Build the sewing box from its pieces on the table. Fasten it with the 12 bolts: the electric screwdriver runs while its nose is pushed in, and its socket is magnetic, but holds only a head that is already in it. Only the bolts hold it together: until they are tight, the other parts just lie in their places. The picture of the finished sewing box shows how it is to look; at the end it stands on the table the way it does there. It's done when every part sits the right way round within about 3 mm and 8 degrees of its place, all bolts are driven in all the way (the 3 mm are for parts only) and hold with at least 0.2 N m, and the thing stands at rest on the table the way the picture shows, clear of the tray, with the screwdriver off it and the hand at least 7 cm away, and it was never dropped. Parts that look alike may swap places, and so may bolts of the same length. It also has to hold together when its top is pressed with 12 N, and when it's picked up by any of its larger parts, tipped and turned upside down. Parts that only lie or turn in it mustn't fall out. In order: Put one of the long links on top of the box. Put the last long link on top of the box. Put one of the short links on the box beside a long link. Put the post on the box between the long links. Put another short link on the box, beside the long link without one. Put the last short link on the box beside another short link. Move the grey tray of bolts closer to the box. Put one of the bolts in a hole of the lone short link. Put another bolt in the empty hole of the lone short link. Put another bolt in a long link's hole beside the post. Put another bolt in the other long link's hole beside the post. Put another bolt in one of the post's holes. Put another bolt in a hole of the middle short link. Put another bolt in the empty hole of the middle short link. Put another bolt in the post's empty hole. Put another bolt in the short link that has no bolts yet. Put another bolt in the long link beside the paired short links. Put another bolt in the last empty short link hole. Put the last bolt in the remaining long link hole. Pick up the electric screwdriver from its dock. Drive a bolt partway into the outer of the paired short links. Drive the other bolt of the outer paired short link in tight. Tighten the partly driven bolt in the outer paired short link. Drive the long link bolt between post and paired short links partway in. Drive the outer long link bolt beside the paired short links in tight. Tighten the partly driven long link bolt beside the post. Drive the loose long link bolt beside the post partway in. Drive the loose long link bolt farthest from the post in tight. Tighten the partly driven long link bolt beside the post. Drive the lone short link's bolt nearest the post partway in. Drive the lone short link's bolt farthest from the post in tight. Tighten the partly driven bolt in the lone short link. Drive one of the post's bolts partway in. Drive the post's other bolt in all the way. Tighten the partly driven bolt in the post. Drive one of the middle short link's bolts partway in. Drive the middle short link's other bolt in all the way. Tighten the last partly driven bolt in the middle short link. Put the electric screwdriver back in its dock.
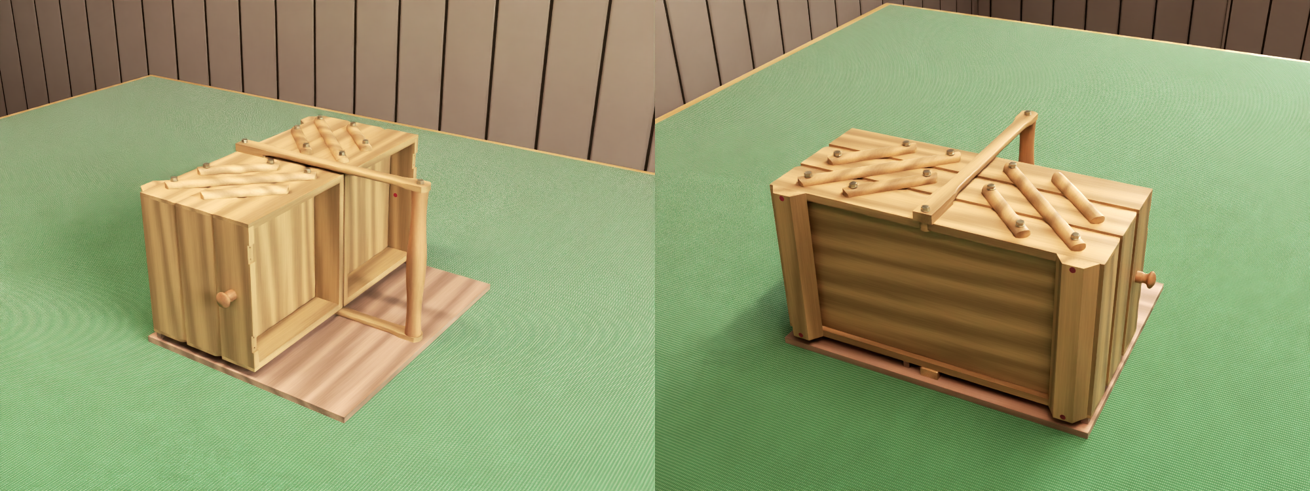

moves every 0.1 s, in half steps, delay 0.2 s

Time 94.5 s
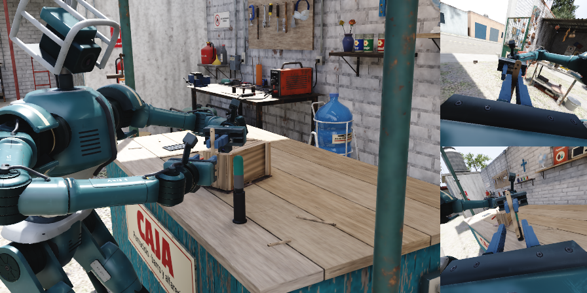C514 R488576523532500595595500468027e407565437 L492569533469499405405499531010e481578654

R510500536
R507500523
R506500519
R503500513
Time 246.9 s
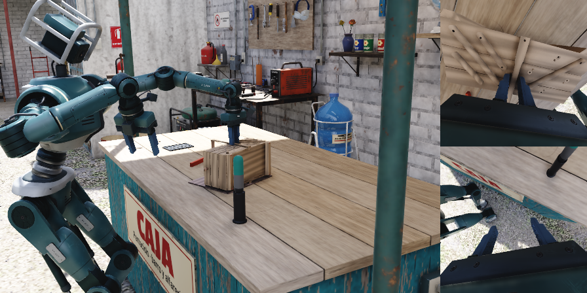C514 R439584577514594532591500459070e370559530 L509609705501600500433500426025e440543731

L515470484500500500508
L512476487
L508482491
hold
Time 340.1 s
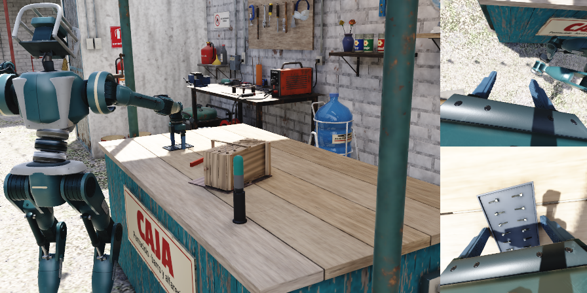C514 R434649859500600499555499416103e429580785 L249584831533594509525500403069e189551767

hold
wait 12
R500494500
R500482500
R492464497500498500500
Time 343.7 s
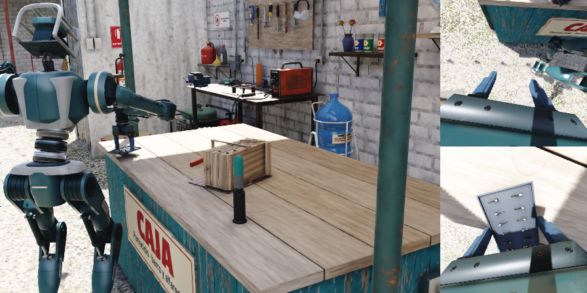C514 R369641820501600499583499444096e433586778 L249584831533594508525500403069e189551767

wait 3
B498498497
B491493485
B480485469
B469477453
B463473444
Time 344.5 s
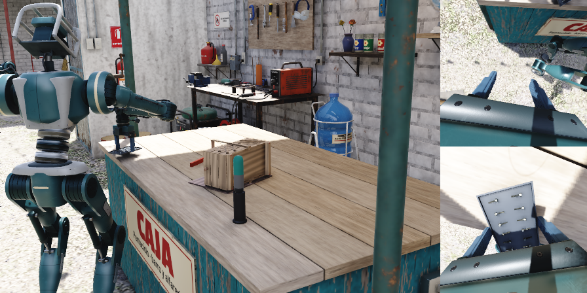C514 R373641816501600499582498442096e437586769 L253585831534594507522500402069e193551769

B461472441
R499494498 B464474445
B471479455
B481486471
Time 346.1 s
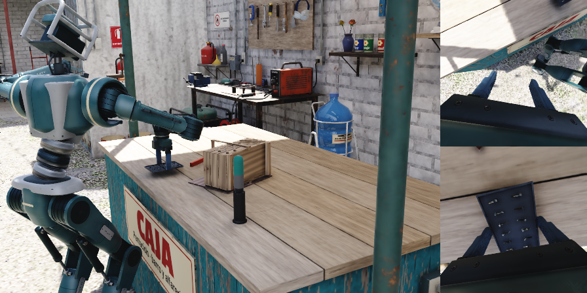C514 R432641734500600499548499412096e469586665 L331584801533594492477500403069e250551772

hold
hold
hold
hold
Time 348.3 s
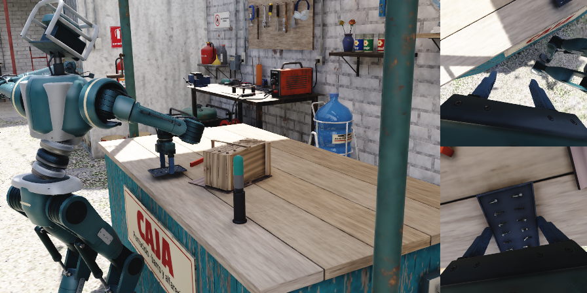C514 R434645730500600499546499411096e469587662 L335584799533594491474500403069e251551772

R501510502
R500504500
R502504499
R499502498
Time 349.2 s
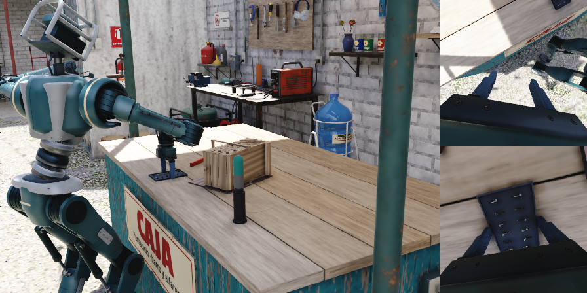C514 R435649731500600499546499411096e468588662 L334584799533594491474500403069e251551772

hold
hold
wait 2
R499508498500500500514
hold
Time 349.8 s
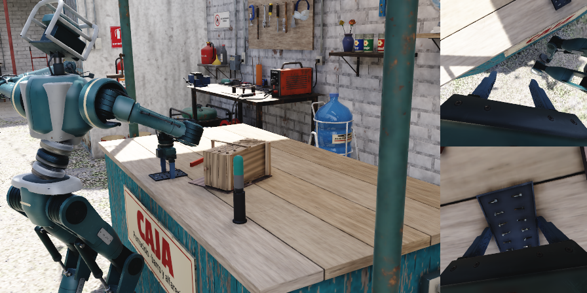C514 R435649731500600499546499411096e468588662 L334584799533594491474500403069e251551772

R497506497
R499502498
hold
R500494500
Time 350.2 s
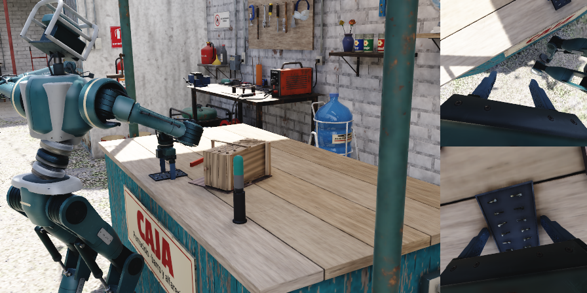C514 R435649730501600500546499411110e468589662 L334584798533594491474500403069e251551772

R500484500
R501470502
R504458502
R510448505
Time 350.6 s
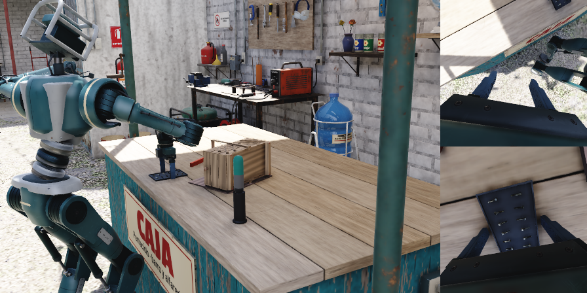C514 R434647730500600499546499411110e469588662 L334584799533594491475500403069e251551772

R514444509
R512454508
R507472505
R504486502
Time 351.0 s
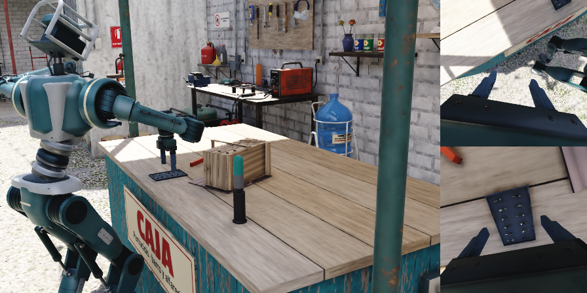C514 R437637732501600499546499411110e470583663 L334584799533594491474500403069e251551772

hold
hold
hold
hold
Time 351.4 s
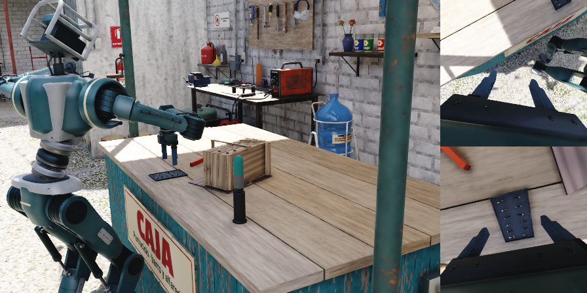C514 R437634732501600499546499411110e470583663 L334584799533594491474500403069e251551772

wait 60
R500500500500498500497
R498500501498494501500
R498502501497486503492
R497502503497476505500
R497502503495468507492
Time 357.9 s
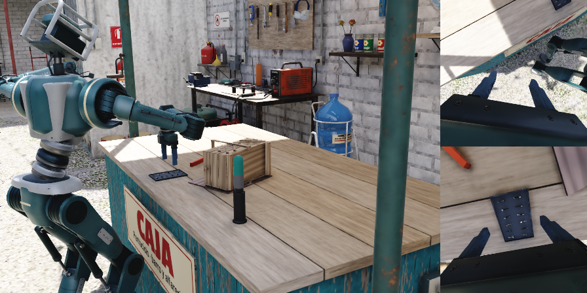C514 R437634732500600498550499414099e470583664 L334584799533594491474500403069e251551772

R495502504495464507500
R497502503495464507492
R497502503494464505500
R497502503494464505492
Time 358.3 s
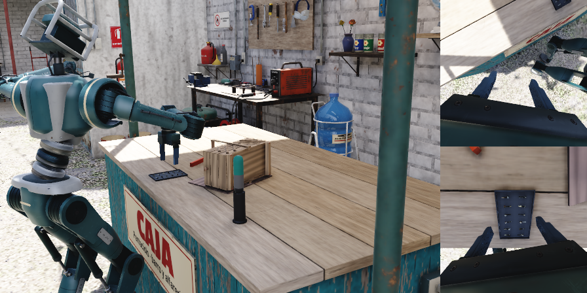C514 R436634732495600494570499429083e470582666 L334584799533594491474500403069e251551772

R495502504494462505500
R497502503493464504492
R497502503493464504500
R497502503493464504492
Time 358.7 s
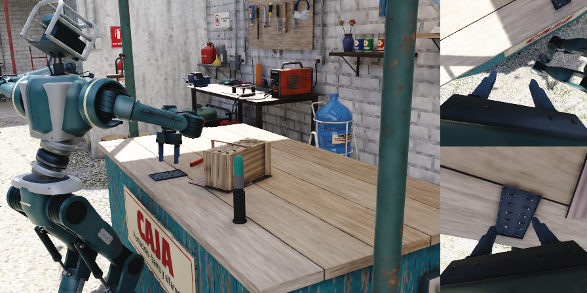C514 R436635732494599488587499450068e469582670 L334584798533594491474500403069e251551772

R498502501493462504500
R500502503491464502492
R500502503491464502500
R498502504491464502492
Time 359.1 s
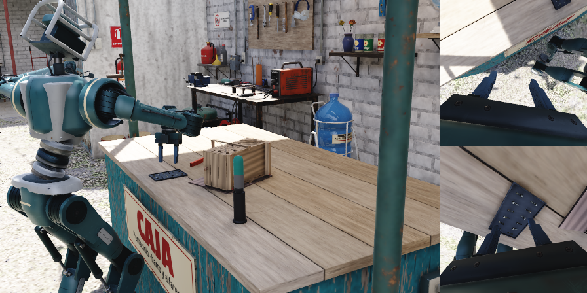C514 R435635732496598481597500475052e468581674 L334584799533594491474500403069e251551772

R500502503492464499500
R500502503492464499492e494488527
R500502503492462499500e497478527
R500500503492462499492e497474527
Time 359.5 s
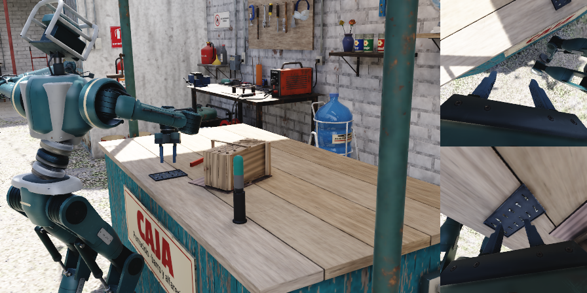C514 R436636733501597474600499501036e466580679 L334584798533594491474500403069e252552772

R500500503492464499500
R500500503492464499492e493480525
R501502504492464497500
R501504504493464495492e490478525
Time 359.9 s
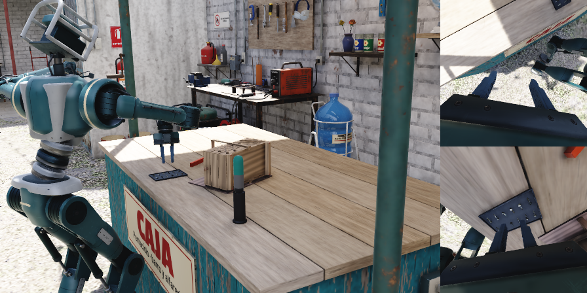C514 R436636733509595470596500528020e465576685 L334584799533594491475500403069e252552772

R501514504493466495500
R501522504495470497500
R500528500496482498500
R500524500
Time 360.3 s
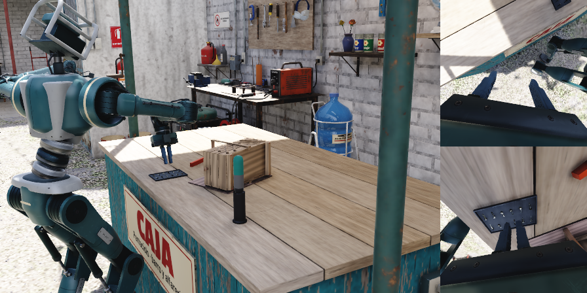C514 R436638734519593468586500550012e463573689 L334584798533594491474500403069e251551772

R499514498500498500500
hold
R500500500
hold
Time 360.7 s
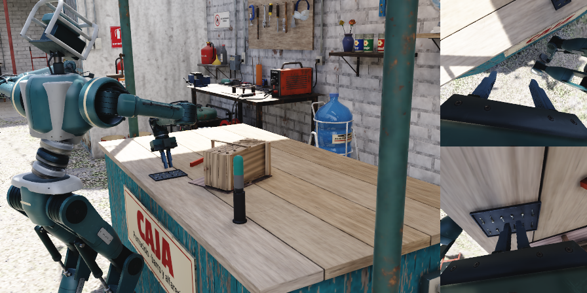C514 R436641734520593468584500553012e462575690 L334584799533594491474500403069e251551772

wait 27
R500500500497500500500
R500502500493500495500
R500504500486498491500
R498508501478498487500e470492548
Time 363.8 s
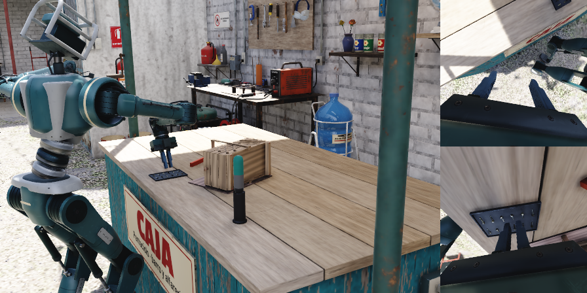C514 R437641734521592467585500553012e462575691 L334584798533594491474500403069e251551772

R498510501471498482500e458484561
R500510503469496479500e450486565
R500508503473496481500e448492556
R500508503481498487500
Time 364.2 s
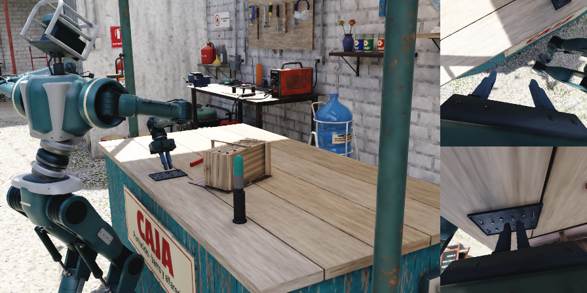C514 R436643734531583453584500554012e454573702 L334584799533594491475500403069e252552772

R498510501489498491500e473496524
R500514500
R501510502499500498500e492494509
hold
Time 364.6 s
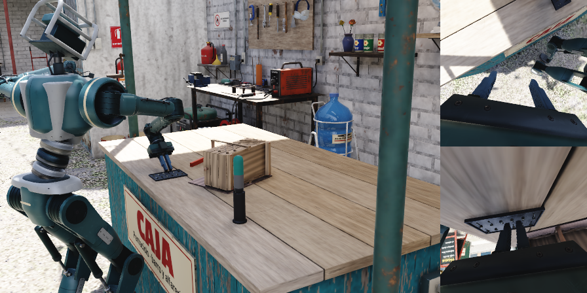C514 R436645734539573444583500556012e447573708 L334584798533594491474500403069e252552772

hold
R500500500
R500500500501500502488
hold
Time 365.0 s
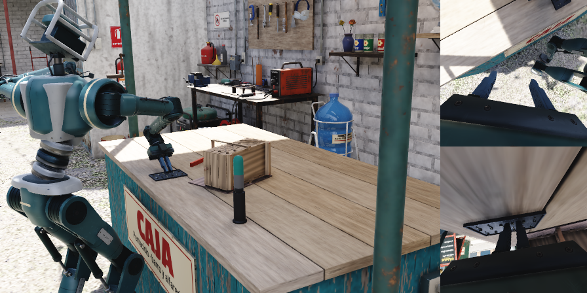C514 R436646734538573443583500556012e447572709 L334584799533594491475500403069e252552772

R500500500500500500500
hold
hold
hold
hold
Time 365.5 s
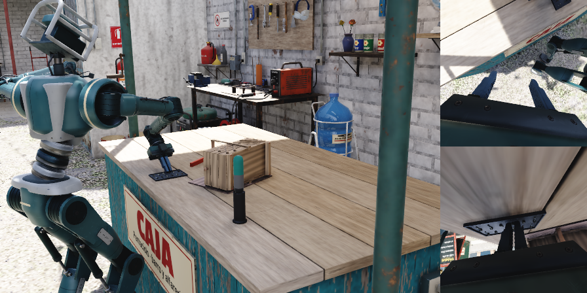C514 R436646734538573443583500556006e447572708 L334584799533594491474500403069e252552772

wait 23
R500498500
R500488500
R503474500e506472500
R510454496504502502500e519448494
R522436492508504506500e532426482
R538426486514506509500e550418459
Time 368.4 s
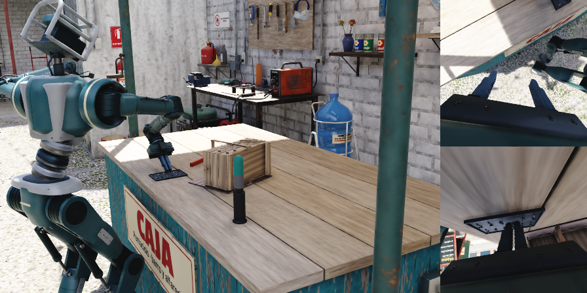C514 R437642734538573444583500556006e449567708 L335584799533594491474500403069e252552772

R552422481518508511500 Le500500500
R557424477520508514500e564436421
R557424477520508514500 Le501512502
R557418477520508511500
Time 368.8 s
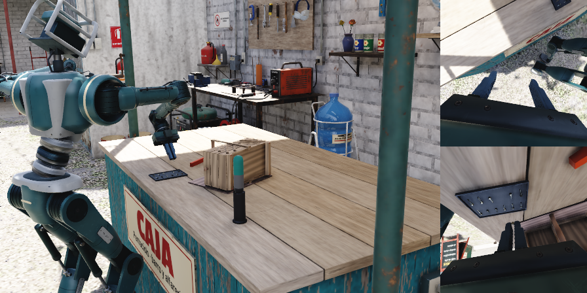C514 R445627731531582451585499552006e461552696 L334585798533594491474500403069e251552772

R558420476522510513500
R561426476522510513500
R564430479525510513500
R572448477527510513500
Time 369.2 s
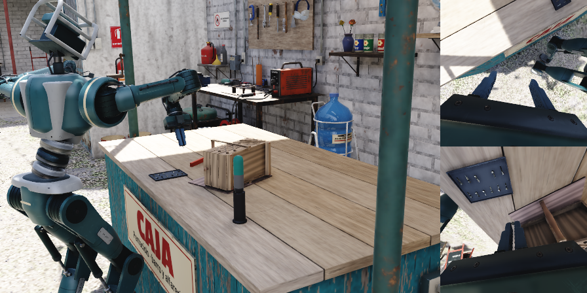C514 R457611726519591464588500547006e470541676 L334584798533594491474500403069e251551772

R584468475532510515500
R587486475532512515500
R585496473533512514500
R585500473533512514500e504536414
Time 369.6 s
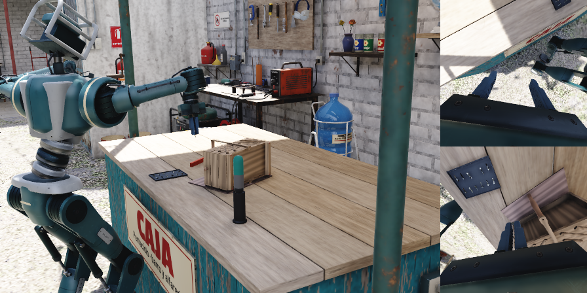C514 R473601721508598483592500540006e475542655 L334584799533594491474500403069e251551772

R587500472533512511500 Le500500500
R587500472533512511500
R587500472535512509500
R588502471535512509500
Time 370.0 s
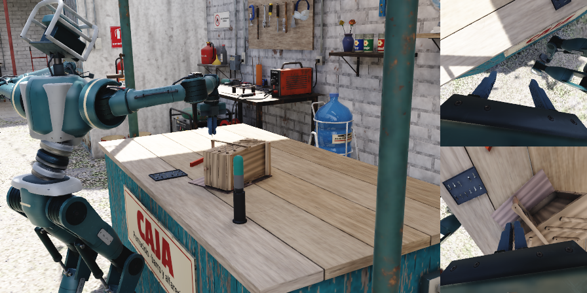C514 R491601715498600506595500532006e475547639 L335584799533594491474500403069e251551772

R587496472535512509500
R587494472535512509500
R585492473535512507500
R585490473536512505500
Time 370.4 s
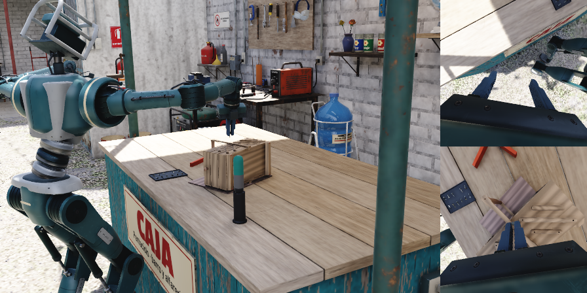C514 R509602709492595532597500523006e473551630 L334584798533594491474500403069e251551772

R583490473535512507500
R573502474531510505500
R558516481524508503500
R535526488514506501500
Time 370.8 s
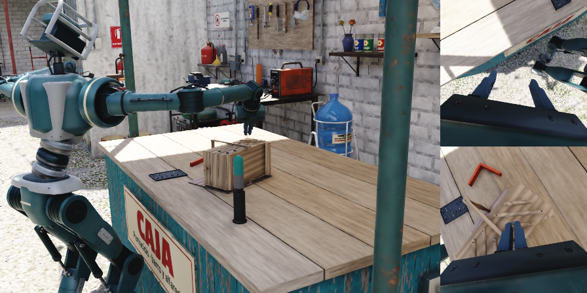C514 R526600703491583555599501515006e473554629 L334584798533594491474500403069e251551772

R514526495
R503516500
hold
hold
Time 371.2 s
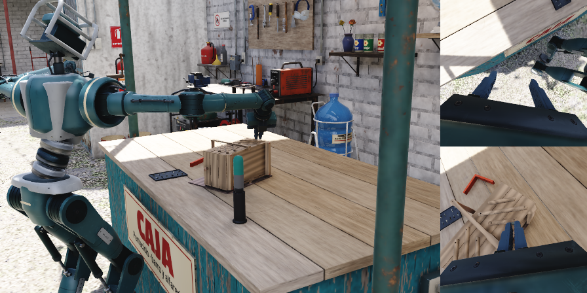C514 R532605701493578563599500512006e474556630 L334584799533594491475500403069e251551772

hold
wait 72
R500502503
R500504506
R499504508
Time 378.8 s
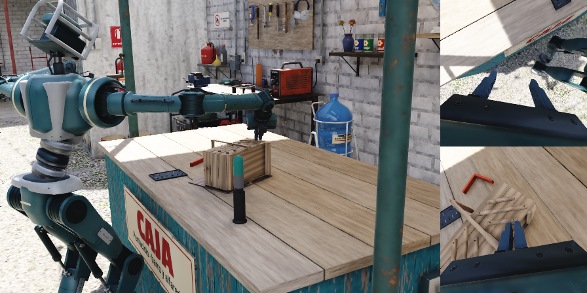C514 R532605701493578562599500512006e474556630 L334584799533594491474500403069e251551772

R501504510
R499504511
R499504511
R499504511
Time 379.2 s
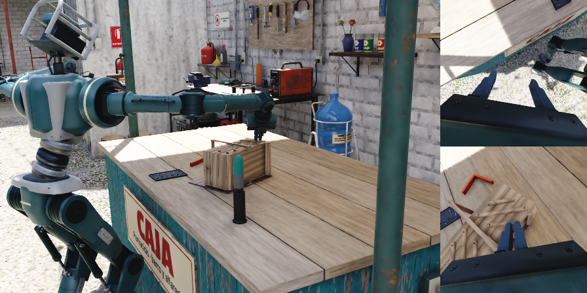C514 R532606703493578562599500512006e474557631 L334584799533594491474500403069e251551772

R499506508
R498506504
R500506500
R502508499
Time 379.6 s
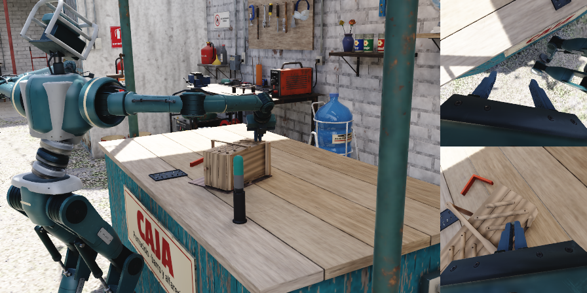C514 R532607705493578562599500512006e474557633 L334584799533594491474500403069e251551772

R500508500
R498508501
R500508500
R500508500
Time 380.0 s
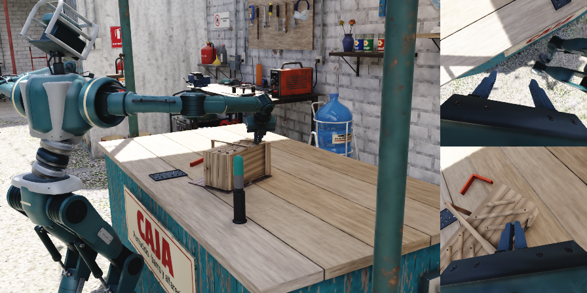C514 R532609705493578562599500512006e474558633 L334584799533594491474500403069e251551772

R500506500
R500504500
hold
R500500500
hold
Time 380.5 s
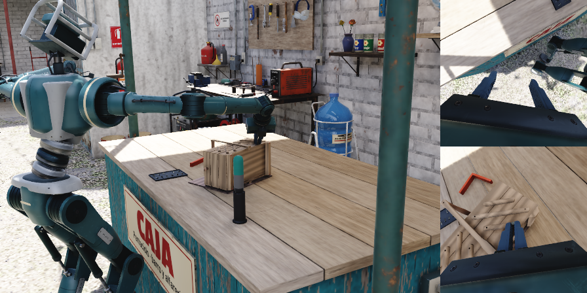C514 R532610705493578563599500512006e474558633 L334584798533594491474500403069e251551772

hold
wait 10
R500500500500500500514
R500500500500500500506
hold
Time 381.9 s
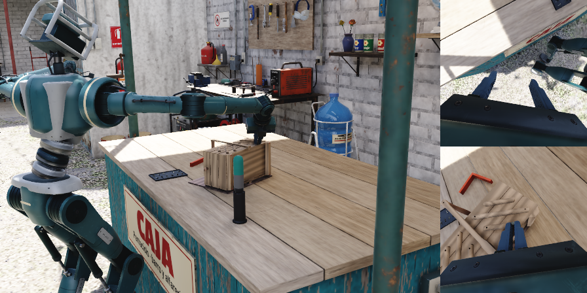C514 R532610705493578562599500512007e474558633 L334584799533594491474500403069e251551772

hold
hold
hold
hold
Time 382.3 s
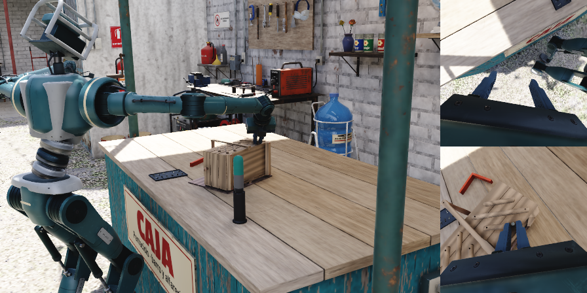C514 R532610705493578562599500512012e474558633 L334584799533594491474500403069e251551772

hold
hold
hold
hold
